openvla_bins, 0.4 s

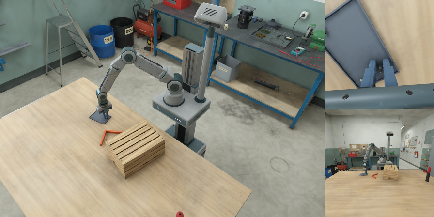R -441 61 1880, -2 73 68, 80 -40 45, 13. Base. Camera 1351, 2 -73 -68

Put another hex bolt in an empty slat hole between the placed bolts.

128 128 128 128 128 128 0 128 128 128
